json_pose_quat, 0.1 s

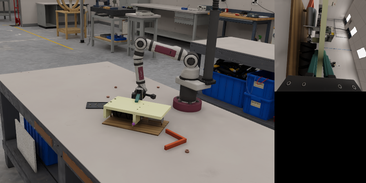R 360 -20 88, 67 74 1, -1 0 100, 14. Camera 1306 1280 699, -56 -77 -32, -81 58 4
{"arm": {"position": [0.360, -0.020, 0.088], "rotation": [0.260, 0.251, 0.658, 0.661], "gripper": 0.014}}

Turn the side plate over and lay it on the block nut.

{"arm": {"position": [0.360, -0.020, 0.087], "rotation": [0.257, 0.254, 0.652, 0.667], "gripper": 0.000}}
